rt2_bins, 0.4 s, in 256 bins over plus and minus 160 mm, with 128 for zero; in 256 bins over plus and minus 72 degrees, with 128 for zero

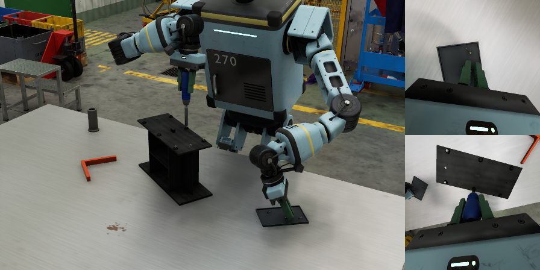R 396 -45 339, 14 -1 -99, -5 -100 0, 29. L 466 379 27, -14 42 -90, 95 32 0, 10. Base. Camera 1841 858 966, -78 -45 -42, -50 86 1

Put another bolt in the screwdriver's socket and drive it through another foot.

0 128 128 126 128 128 128 254 128 128 128 128 128 128 232 128 128 128
